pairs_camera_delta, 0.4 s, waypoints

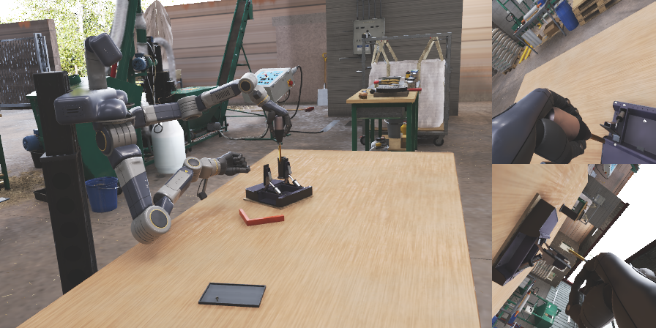R 21 19 1729, 100 5 -2, 3 -24 97, 0, tips 18 41 105, 19 53 107, 7 44 68, -10 42 61, -22 41 54. L 135 -122 1885, 6 97 24, -100 7 -2, 22, tips 14 -26 124, 23 -63 126, 6 -63 125, -10 -43 56, -21 -42 51. Base. Camera 580, -6 -97 -23

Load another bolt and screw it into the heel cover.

R: position x=+0 y=+0 z=+0 rotation rx=+0.1 ry=+0.0 rz=+0.0 thumb thumb_x=+0 thumb_y=+1 thumb_z=-1 index index_x=+0 index_y=-1 index_z=-1 middle middle_x=+0 middle_y=+0 middle_z=+0 ring ring_x=+0 ring_y=+0 ring_z=+0 little little_x=+0 little_y=+0 little_z=+0 | L: position x=+17 y=+39 z=+38 rotation rx=+0.2 ry=-0.8 rz=-0.7 grip=-15 thumb thumb_x=+2 thumb_y=-20 thumb_z=-6 index index_x=-2 index_y=+10 index_z=-3 middle middle_x=+0 middle_y=+11 middle_z=-5 ring ring_x=+0 ring_y=+0 ring_z=+0 little little_x=+0 little_y=+0 little_z=+0 | base forward=+0 left=+0 turn_left=+0.0
